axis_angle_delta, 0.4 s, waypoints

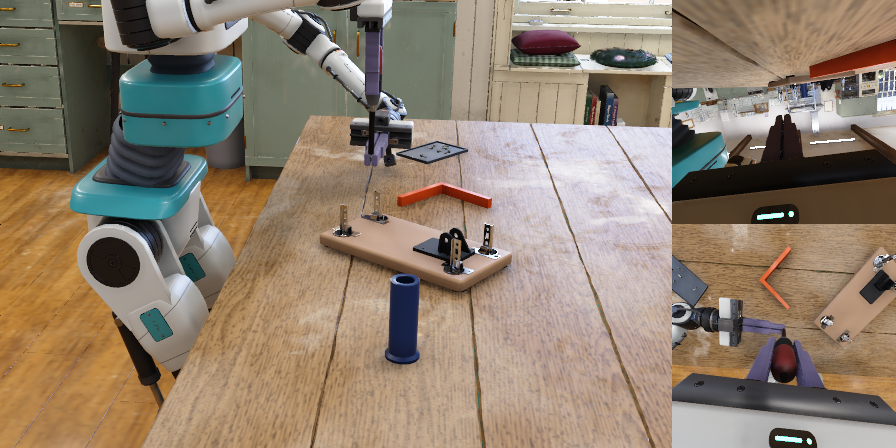R 393 59 236, 1 0 -100, -8 -100 0, 33. L 392 70 89, -9 -99 -9, 100 -9 0, 3. Base. Camera 485 -1640 619, -9 93 -36, 100 10 1

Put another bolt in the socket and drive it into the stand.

right position: 0.1 0.0 0.1; rotation: -0.60 0.30 -0.74 0.2; gripper: 0.0
left position: -0.1 0.0 -0.1; rotation: 0.99 -0.16 -0.02 0.8; gripper: 0.5
base: -0.1 0.0 0.0
